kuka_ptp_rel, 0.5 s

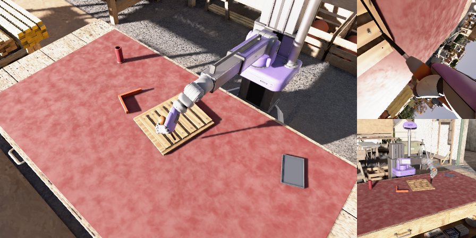R joints -3 102 229 -19 -46 -76, 919 -43 162, 57 -75 -34, 63 66 -41, 0, tips 36 65 102, 19 32 74, 6 29 74, -8 26 68, -20 28 67. Torso joints 400. Base. Camera 1391 502 1092, -48 -41 -77, -64 77 0

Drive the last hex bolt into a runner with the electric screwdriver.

PTP_REL {A1 1.79, A2 -0.65, A3 22.3, A4 1.80, A5 1.16, A6 -2.04}
SET_thumb({thumb_x -1.0, thumb_y -0.5, thumb_z 0.2})
SET_middle({middle_x -0.1, middle_y -0.9, middle_z 1.0})
